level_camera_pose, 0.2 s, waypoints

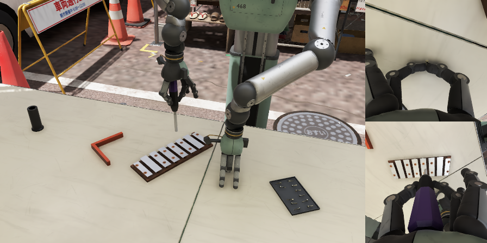R -23 591 1023, 0 100 0, 76 0 65, 21, tips 0 -21 144, 23 77 145, 0 18 145, -23 78 145. L 164 808 918, -6 100 1, 8 0 100, 0, tips 0 9 128, 23 -102 129, 0 -6 130, -23 -102 129. Base. Camera 808, 0 56 83, 100 -1 0
R494648506500600500576500565021t500500500i500500500m500500500r500500500 L541702480494600501508500600000t500500500i500500500m500500500r500500500 B500500500

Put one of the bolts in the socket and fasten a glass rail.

R494648506500600501575500566006t500524489m500464480 L541698480495600501508500600000t500496498i500510509m500506497r500509508
